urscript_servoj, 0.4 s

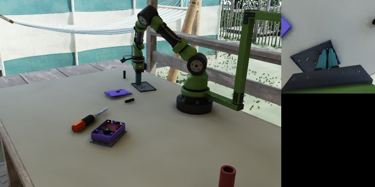R joints 49 46 -48 104 28 59 70, 38 -422 15, 0 0 -100, -42 -91 0, 9. Camera 923 906 548, -53 -77 -35, -83 56 1
servoj([0.8570, 0.8089, -0.8327, 1.8209, 0.4947, 1.0230, 1.2277])
rq_move(230)

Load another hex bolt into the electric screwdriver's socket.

servoj([0.8556, 0.8101, -0.8351, 1.8207, 0.4965, 1.0246, 1.2345])
rq_move(255)
